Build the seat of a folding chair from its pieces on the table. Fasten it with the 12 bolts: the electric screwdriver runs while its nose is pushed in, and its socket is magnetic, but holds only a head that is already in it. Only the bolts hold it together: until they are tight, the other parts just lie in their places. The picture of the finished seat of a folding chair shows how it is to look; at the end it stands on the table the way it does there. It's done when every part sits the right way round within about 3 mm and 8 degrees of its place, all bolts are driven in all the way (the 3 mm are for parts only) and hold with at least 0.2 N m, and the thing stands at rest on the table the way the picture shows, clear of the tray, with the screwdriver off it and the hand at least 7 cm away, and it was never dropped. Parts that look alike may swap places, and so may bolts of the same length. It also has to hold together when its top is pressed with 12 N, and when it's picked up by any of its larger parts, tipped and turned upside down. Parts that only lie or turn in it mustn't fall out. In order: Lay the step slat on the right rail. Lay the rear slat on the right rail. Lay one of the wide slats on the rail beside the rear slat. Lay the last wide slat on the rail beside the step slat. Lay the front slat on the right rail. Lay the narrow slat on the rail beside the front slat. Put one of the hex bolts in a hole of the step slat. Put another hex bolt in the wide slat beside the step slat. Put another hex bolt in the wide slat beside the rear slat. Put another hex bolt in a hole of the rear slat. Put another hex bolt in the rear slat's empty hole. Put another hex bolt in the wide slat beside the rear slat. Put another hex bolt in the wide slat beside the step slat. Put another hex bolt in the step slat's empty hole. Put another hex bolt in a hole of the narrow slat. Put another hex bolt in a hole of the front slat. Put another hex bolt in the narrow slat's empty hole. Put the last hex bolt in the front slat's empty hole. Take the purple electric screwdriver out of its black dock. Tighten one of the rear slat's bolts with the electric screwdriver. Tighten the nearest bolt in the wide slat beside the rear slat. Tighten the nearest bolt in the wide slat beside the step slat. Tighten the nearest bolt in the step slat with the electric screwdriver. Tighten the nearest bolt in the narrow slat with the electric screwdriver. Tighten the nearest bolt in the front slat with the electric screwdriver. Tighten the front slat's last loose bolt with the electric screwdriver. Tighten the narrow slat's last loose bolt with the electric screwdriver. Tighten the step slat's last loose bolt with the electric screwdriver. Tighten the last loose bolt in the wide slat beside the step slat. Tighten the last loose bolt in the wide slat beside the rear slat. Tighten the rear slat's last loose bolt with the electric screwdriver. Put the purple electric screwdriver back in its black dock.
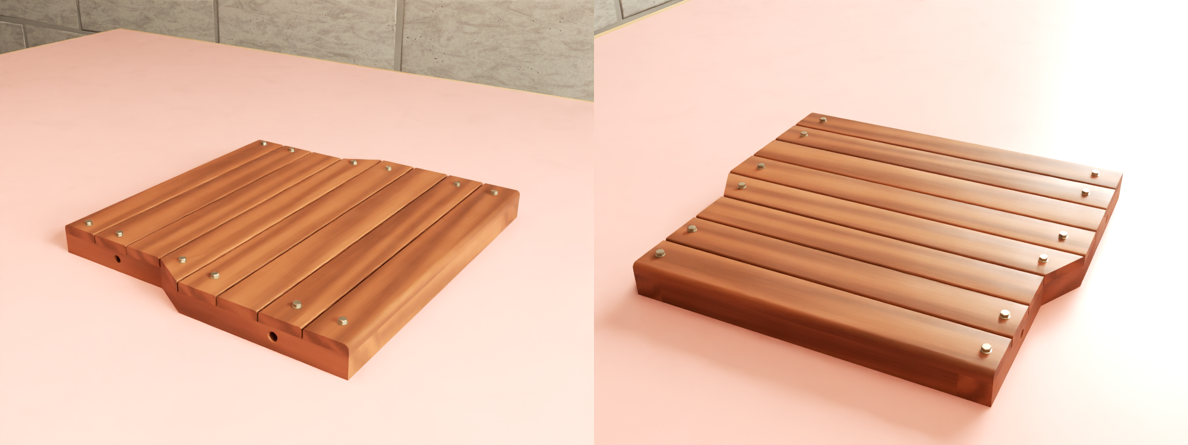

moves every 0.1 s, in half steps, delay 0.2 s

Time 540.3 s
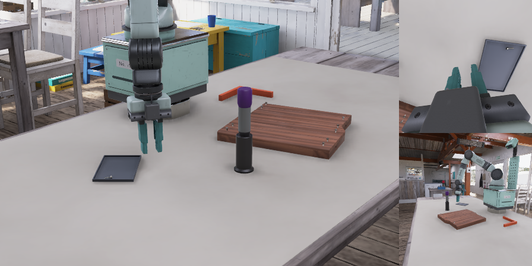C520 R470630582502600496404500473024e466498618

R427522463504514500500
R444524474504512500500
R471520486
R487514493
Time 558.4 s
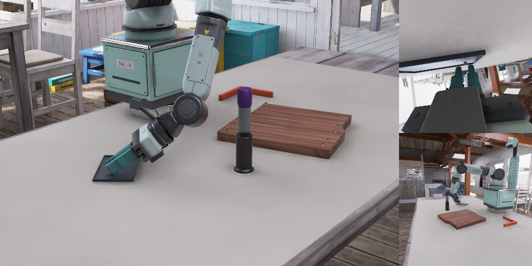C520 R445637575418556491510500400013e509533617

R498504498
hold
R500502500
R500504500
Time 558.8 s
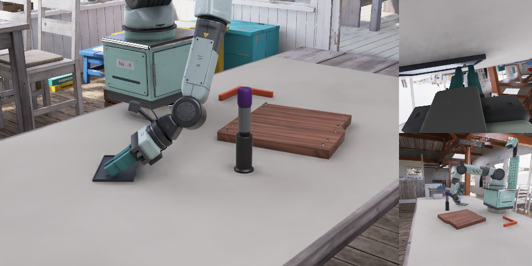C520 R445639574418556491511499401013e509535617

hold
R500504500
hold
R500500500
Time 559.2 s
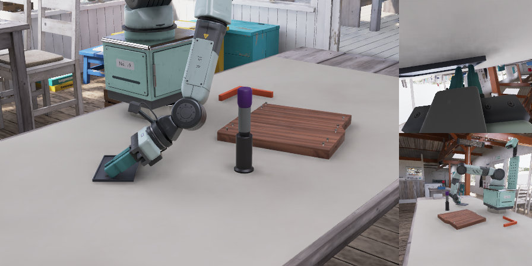C520 R445639574418556491511500401013e509535616

hold
hold
hold
hold
hold
R500500500500500500487
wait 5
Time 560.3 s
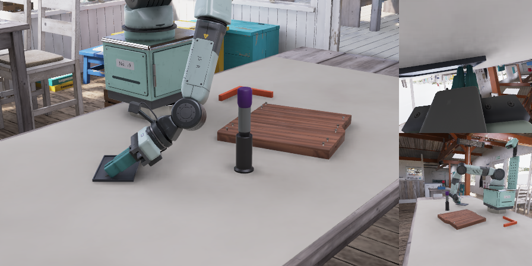C520 R445639574418556491511500401006e509535616

hold
R500494500
R500488500
R500480500
R500474500
R502474500
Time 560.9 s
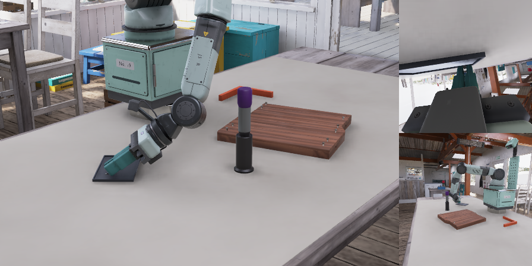C520 R445637574418556491511500401006e509534617

R502480500
R500488500
hold
hold
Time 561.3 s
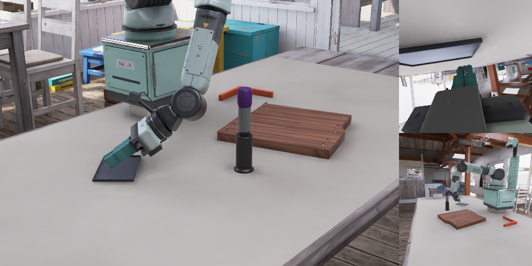C520 R445633574418556491511499401006e509530618

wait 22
R500498500
R500492500
R502482502
R506468506500500498500
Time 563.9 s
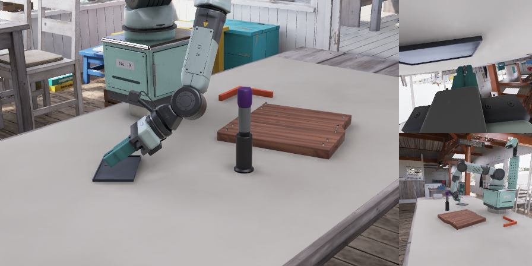C520 R445632574418556491511500401006e509529618

R515460513500502496500
R530460530501502492500
R546464547501504490500
R561470564501504486500
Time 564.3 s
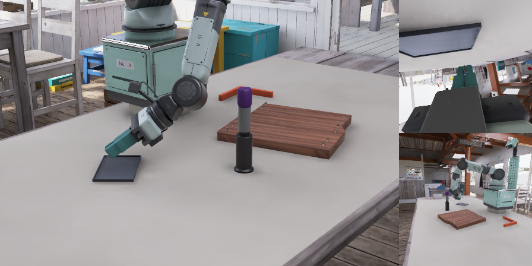C520 R446626576418557491510499401006e509523620

R570476573503506484500
R572480579503506484500
R570480581503506482500
R572482581503506480500
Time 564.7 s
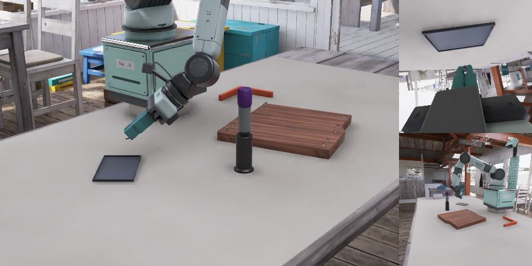C520 R458620588424565493508499400006e512509628

R572482583500506478500
R570482583500508478500
R572484583502508474500
R574490581502508472500
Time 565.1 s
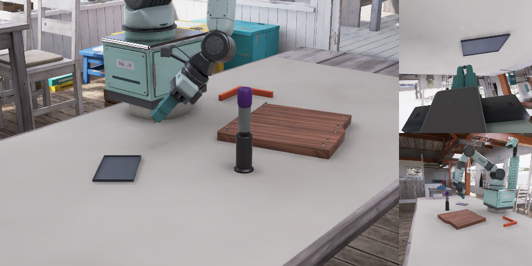C520 R471616603433574496505499400006e513496638

R578496577502508470500
R585498570502510468500
R593498561500510466500
R598502555500510466500
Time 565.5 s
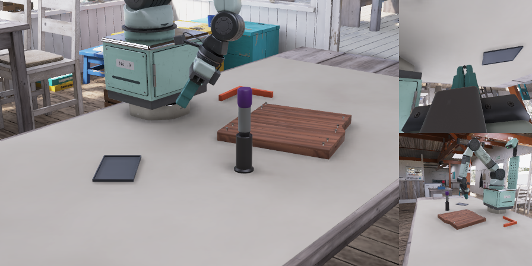C520 R489613623450587500499499400006e510485647

R604506547500510466500
R607506536500510466500
R614504528498508468500
R616506524496508470500
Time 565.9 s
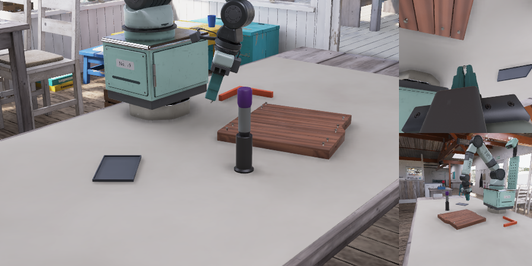C520 R509614635472596502492500400006e508480652

R616510522496508472500
R612512518498506476500
R611514516498506478500
R611516516496506478500
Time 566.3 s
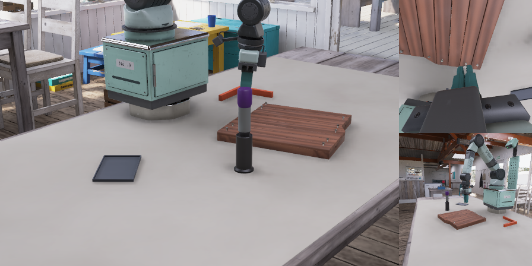C520 R533615641494600501486500401006e511480655

R609518516496506478500
R610518520497504480500
R606518524497504482500
R604518530497504484500
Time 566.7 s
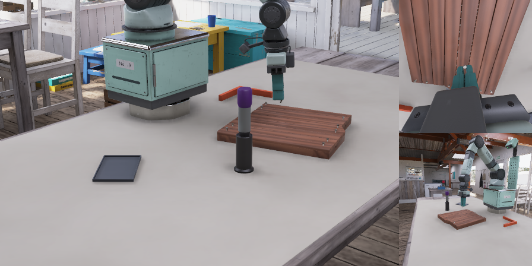C520 R556618645509600499482501402006e519485657

R603518531497504484500
R603518531497504484500
R599518531497504486500
R597522531497502486500
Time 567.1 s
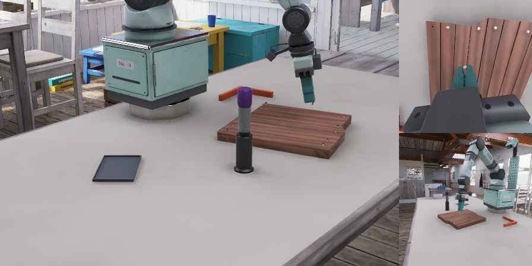C520 R579622651520598497479501402006e529493663

R586524530497502486500
R570526523497504490500
R549524516497502492500
R527518508
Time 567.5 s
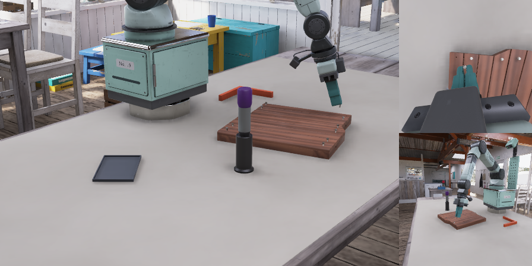C520 R599627658530595494477501403006e539502670

R510512503
R502506500
hold
hold
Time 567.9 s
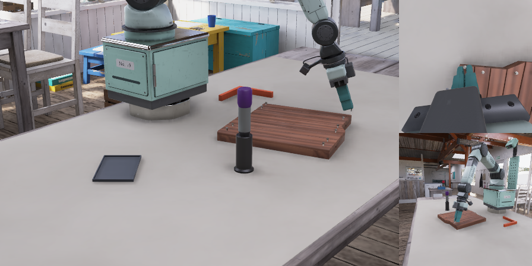C520 R606631660533594493476501403006e543507674

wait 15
R498502500
R496504500
R494506500
R492504503498502500500
R492504503
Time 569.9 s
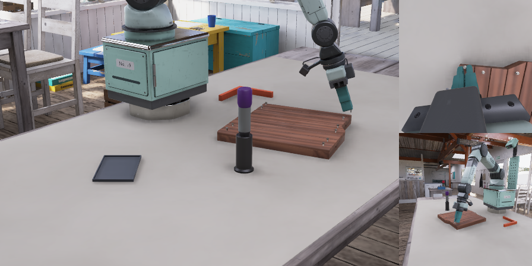C520 R606631660533594493476501403006e543507673

R492504503
R492506501500500502500
R494506502
R496506502
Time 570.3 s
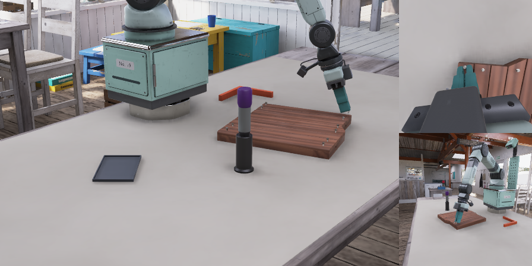C520 R604632661533594492476500403006e543507675

R496504502
R498504502
hold
R500502500
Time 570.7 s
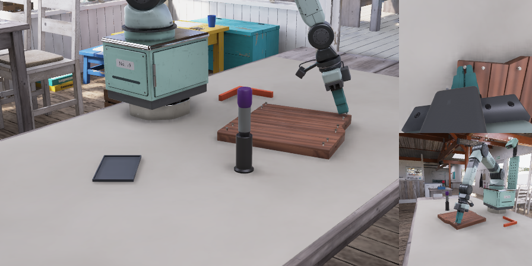C520 R603633661532594492476500403006e543508675

R500502498
R500504498
R500504500
hold
